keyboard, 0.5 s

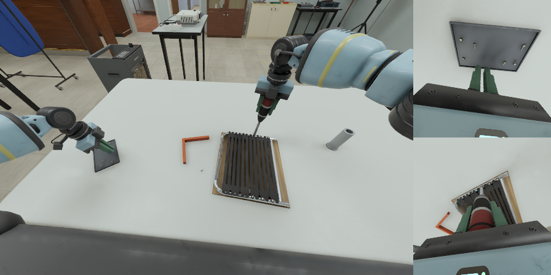R 229 347 437, -2 100 -3, 91 1 -42, 37. L -421 491 348, 24 97 10, -38 0 93, 8. Base. Head 5 50. Camera 527, 0 76 65, 100 0 0

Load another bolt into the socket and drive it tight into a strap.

R> r16 x12
